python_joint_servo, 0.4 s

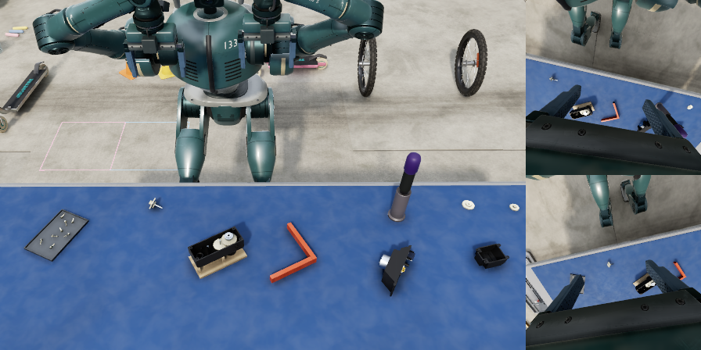R joints 126 29 -75 96 -52 115 -100, 334 -105 370, 1 0 -100, 0 100 0, 110. L joints 135 41 -82 103 134 -115 74, 308 166 378, 1 0 -100, 0 100 0, 110. Torso joints 255. Base. Camera 1339 164 1035, -69 -1 -72, 0 100 -1
right.servo_j([2.196, 0.507, -1.313, 1.673, -0.907, 2.009, -1.747])
right.gripper.move(0.110)
left.servo_j([2.349, 0.720, -1.438, 1.789, 2.347, -2.010, 1.293])
left.gripper.move(0.110)
torso.move(0.255)
base.move(0.000, 0.000, 0.000)

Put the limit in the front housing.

right.servo_j([2.198, 0.510, -1.312, 1.676, -0.903, 2.010, -1.744])
left.servo_j([2.351, 0.720, -1.437, 1.791, 2.351, -2.010, 1.297])
base.move(0.087, 0.026, -0.002)
